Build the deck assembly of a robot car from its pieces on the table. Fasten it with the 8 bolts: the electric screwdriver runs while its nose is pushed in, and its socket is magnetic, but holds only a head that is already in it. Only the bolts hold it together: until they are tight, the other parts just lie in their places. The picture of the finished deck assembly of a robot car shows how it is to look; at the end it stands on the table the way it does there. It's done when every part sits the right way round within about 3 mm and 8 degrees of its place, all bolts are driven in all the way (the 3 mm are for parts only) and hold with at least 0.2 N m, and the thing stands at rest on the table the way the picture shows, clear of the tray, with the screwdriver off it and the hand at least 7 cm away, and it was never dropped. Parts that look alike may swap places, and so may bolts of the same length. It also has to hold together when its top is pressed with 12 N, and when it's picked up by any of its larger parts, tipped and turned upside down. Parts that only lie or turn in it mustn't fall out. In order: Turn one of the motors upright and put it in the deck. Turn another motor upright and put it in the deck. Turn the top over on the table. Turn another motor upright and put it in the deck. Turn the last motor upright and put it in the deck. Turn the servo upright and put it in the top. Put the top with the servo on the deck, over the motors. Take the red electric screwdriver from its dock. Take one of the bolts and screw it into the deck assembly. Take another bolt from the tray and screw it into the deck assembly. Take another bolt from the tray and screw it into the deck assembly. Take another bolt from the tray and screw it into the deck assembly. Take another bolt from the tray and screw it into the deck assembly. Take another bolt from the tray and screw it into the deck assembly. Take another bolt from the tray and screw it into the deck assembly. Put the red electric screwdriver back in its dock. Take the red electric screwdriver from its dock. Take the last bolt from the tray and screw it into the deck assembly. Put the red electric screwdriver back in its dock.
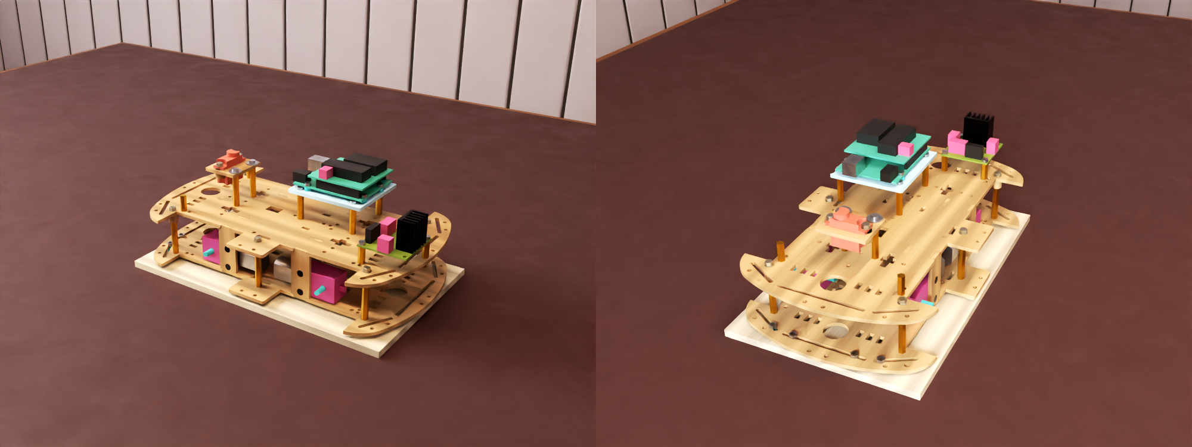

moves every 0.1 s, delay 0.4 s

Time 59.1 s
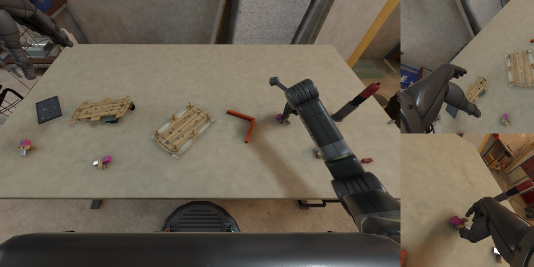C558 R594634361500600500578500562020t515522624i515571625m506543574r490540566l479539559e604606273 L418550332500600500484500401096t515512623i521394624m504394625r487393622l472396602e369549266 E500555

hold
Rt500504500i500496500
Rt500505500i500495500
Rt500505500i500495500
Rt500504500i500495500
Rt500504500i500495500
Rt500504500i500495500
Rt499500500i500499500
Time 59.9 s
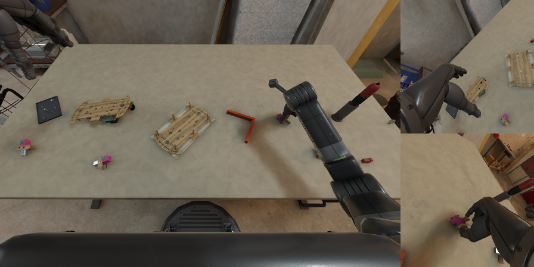C558 R594635361500600500578500562017t515524624i515570625m506543575r490540566l479539560e603606273 L418550332500600500484500401096t515512623i521394624m504394625r487393622l472396602e369549266 E500555

Rt500504499i501495499m500500499r500500499l500500499
Rt500508497i501491497m500500497r500500497l500500497
Rt501511497i501488496l501500497
Rm500500497r500500497l501501497
Rt501512497m500500497r500500497l501501497
Rm500500497r500500497
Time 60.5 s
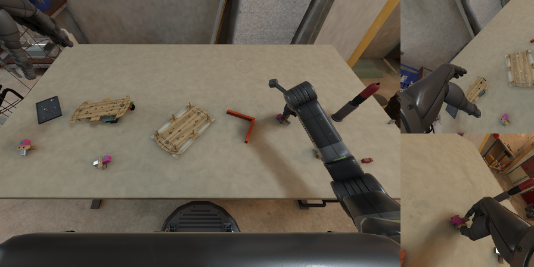C558 R594635361500600500578500562011t515528625i515565626m506544575r490540566l479539560e603606273 L418550332500600500484500401096t515512623i521394624m504394625r487393622l472396602e369549266 E500555

Rm500500497r500500497l500500498
Rm500500497r500500497l500500498
Rm500500497l500500498
Rm500500497r500501498l500501498
Rm500500497
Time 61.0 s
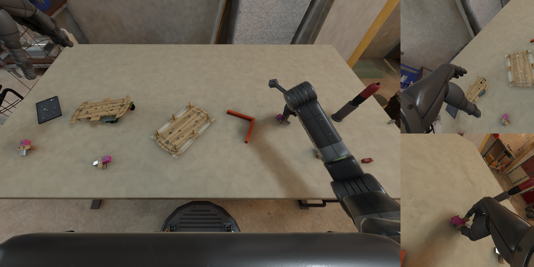C558 R594635361500600500578500562010t515528624i515563625m506544570r491540561l479540555e603606273 L418550332500600500484500401096t515512623i521394624m504394625r487393622l472396602e369549266 E500555

Rr499501499l500501499
Rm500501498r499501499
Rl500501499
Rr500501499
Rr500502499
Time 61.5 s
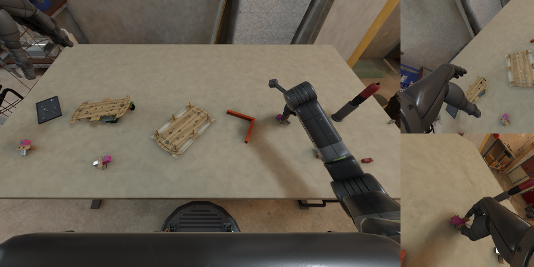C558 R594635361500600500578500562010t515529624i515564625m507544565r491541558l479541552e603606273 L418550332500600500484500401096t515512623i521394624m504394625r487393622l472396602e369549266 E500555

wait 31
R500498499
R498488499
R495475499
R486463498500499500500
R475459497500497500500
R463466496500490500500e494493516
R454478495499482500500
